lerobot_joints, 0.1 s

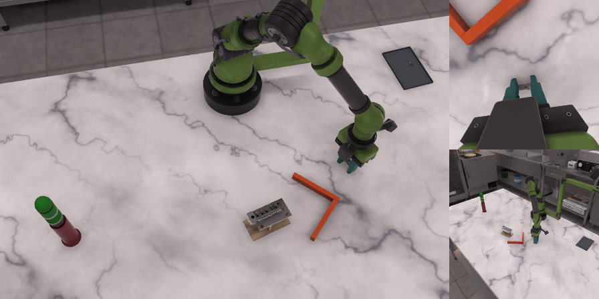R joints -14 36 31 112 -41 47 117, 302 250 12, -1 0 -100, -92 -40 1, 27. Camera 816 -187 1096, -49 10 -86, 20 98 0
{"j1.pos": -14.1, "j2.pos": 36.1, "j3.pos": 31.4, "j4.pos": 111.8, "j5.pos": -40.6, "j6.pos": 46.5, "j7.pos": 117.0, "grip.pos": 28}

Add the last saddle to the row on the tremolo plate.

{"j1.pos": -14.0, "j2.pos": 35.9, "j3.pos": 31.5, "j4.pos": 111.8, "j5.pos": -40.4, "j6.pos": 46.9, "j7.pos": 116.7, "grip.pos": 0}
